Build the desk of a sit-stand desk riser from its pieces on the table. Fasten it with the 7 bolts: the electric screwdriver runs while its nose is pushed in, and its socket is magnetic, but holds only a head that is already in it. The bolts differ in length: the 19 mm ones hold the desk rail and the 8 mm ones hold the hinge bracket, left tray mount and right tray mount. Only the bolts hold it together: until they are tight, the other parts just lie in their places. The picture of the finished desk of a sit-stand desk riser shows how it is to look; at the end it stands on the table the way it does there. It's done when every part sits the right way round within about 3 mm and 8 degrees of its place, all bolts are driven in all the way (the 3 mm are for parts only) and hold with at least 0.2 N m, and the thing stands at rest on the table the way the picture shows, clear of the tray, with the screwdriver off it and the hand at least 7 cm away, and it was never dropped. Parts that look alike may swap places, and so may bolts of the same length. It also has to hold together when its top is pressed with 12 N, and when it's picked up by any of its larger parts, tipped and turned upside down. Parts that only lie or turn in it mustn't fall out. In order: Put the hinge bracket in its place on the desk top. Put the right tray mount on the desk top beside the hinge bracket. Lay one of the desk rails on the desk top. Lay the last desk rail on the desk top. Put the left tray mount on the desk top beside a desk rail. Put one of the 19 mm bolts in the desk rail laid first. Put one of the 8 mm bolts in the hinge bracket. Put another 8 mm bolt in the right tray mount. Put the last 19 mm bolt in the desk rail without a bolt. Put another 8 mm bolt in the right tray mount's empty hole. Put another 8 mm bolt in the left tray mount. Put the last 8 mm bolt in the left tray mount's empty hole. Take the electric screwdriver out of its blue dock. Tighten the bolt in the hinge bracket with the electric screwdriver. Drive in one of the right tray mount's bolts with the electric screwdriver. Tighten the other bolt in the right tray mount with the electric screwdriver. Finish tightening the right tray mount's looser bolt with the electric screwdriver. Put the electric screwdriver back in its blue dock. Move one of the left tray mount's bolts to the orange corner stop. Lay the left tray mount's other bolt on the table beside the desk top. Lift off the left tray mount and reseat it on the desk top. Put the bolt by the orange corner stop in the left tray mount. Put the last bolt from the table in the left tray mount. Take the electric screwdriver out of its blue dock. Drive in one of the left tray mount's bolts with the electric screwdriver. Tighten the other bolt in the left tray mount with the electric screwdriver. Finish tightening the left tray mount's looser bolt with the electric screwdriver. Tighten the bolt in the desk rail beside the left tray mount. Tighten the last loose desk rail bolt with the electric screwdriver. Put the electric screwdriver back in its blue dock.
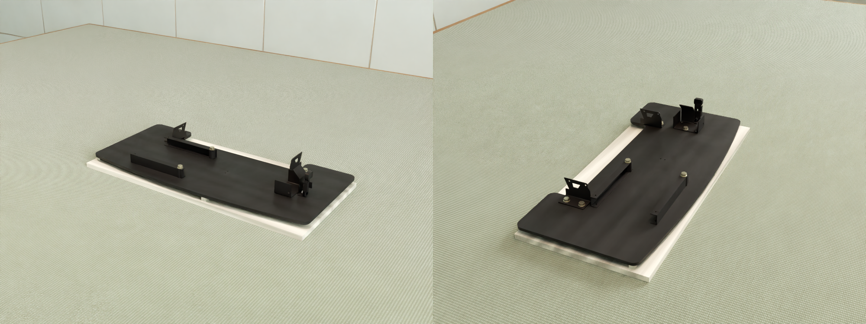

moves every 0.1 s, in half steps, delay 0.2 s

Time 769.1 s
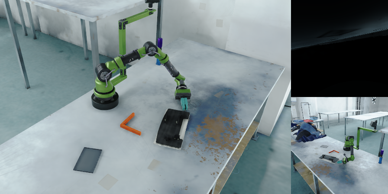C534 R566743582507537407600499507006e510664625

hold
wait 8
R500498500
R500492500e501492490
R501482499504504493500
R503474494508510480500e495472476
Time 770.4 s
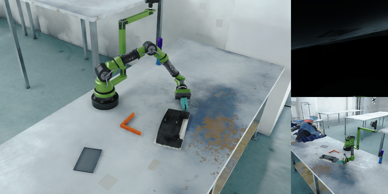C534 R566743582507537408600500507006e510664628

R501478487518522457500
R498484482530538429500
R496490483534548419500
R498496485534554419500
R498498487532558424500
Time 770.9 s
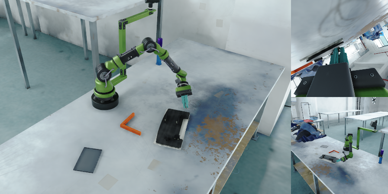C534 R566737579505550414590460482006e508656620

R498498487531560428500
R498498487531562431500
R500498489531564434500
R498498487530570441500
R497500489530572444500
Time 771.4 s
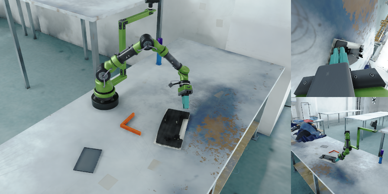C534 R565737576504572430522431431006e504646609

R498500487530576446500
R498500487529578451500
R500498489528580455500
R500500489528582461500
R500500489528584463500
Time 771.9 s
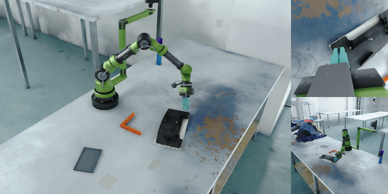C534 R564737572502587451438463431006e500641600

R498500487527586468500
R498500487526586475500
R498500487525586479500
R498502487523584483500
R499502486524580486500
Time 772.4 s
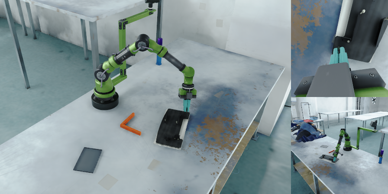C534 R564737569499597475400499498006e498640592

R499504483522576491500
R499506483520572496500
R500510489513550498500
R500514492507524498500
R498514496503508500500
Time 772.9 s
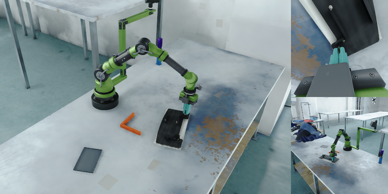C534 R564738565498600496424501565006e499643586

R499512499500502500500
hold
hold
hold
hold
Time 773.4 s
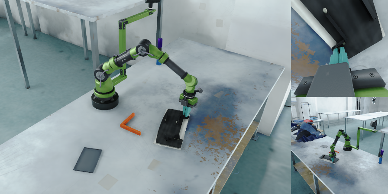C534 R564740564498600498429500570006e500644584

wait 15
R499500499
R499502499
hold
R500502500
R500504500
R500504500
R500504500
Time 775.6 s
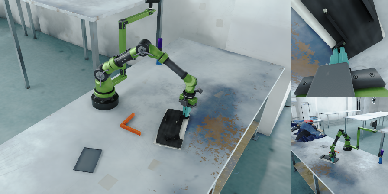C534 R563741564498600498429500570006e500644584

hold
R500502500
hold
hold
hold
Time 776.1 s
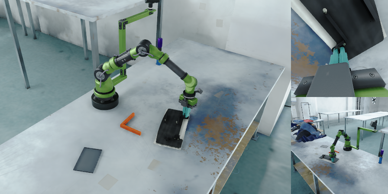C534 R564742564498600498429500570006e500645584

hold
hold
Re505500518
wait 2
R500502500
hold
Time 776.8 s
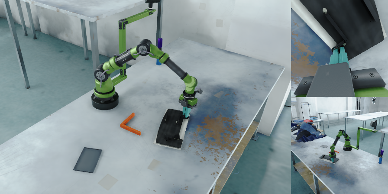C534 R563742564498600498429500570006e501645586

hold
hold
R500502500
R500504500
hold
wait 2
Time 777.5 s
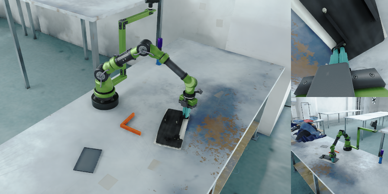C534 R564742564498600498429500570006e501645586

hold
hold
hold
Re505502513
hold
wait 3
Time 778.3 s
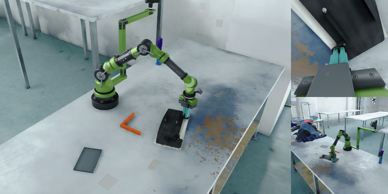C534 R564742564498600498429500570006e502645588

R500500500500500500515
R500500500500500500506
hold
hold
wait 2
R500500500
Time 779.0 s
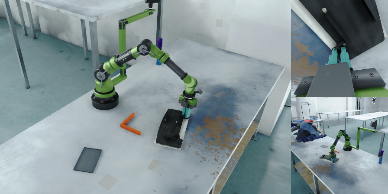C534 R563742564498600498429500570012e502645588

R500498500
R500494500
R500486500
R500476500500500500520
R500472500
R500476500
R500486500
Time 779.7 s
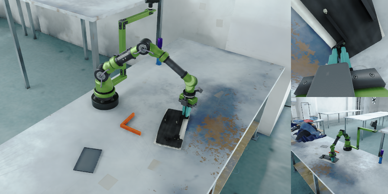C534 R563739564498600498429500570012e501644588

hold
hold
hold
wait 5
Re506502520
hold
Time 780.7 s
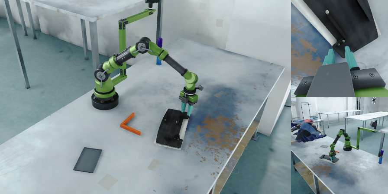C534 R563736564498600498429500570032e500642589

hold
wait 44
R500500500500500500534
R501494501
R501488501
R500472503500498500500
